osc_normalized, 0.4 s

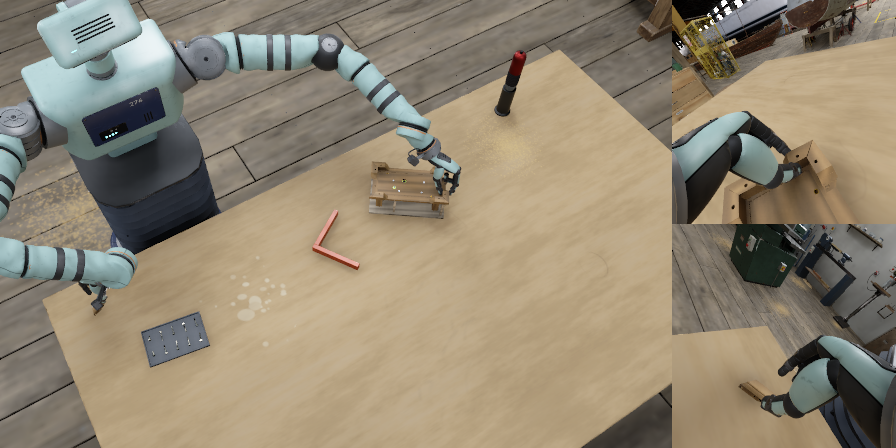R 370 -256 55, 8 -15 -99, -89 -46 0, 19, tips 13 18 105, 13 61 106, 6 37 62. L 589 641 84, 35 -22 -91, -58 -81 -3, 2, tips 13 -29 104, 13 -50 105, 6 -38 53. Base. Camera 1246 -109 1492, -44 27 -86, 53 85 0

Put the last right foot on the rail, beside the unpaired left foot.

[0.000, 0.000, 0.000, 0.000, 0.000, 0.000, 0.54, 0.000, 0.000, 0.000, 0.000, 0.000, 0.000, 0.000, 0.000, 0.000, -0.004, -0.009, -0.014, 0.000, 0.000, 0.000, 1.00, 0.000, 0.000, 0.000, 0.000, 0.000, 0.000, 0.000, 0.000, 0.000, 0.000, 0.000, 0.000]
